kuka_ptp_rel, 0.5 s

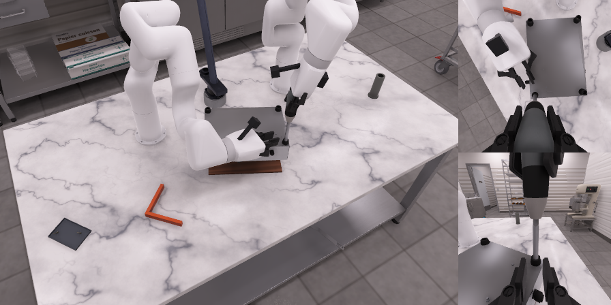R joints 57 17 -51 134 99 87 -143, 474 -43 205, 3 98 -18, 100 -3 0, 24. L joints 26 7 3 92 17 82 -94, 478 24 344, -14 -26 -95, -86 51 -1, 36. Camera 1110 -552 1049, -58 33 -75, 49 87 0

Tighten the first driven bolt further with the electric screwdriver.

L: PTP_REL {A1 0.00, A2 0.37, A3 0.04, A4 -0.41, A5 -0.03, A6 0.03, A7 0.06}
L: GRIP(26.2)
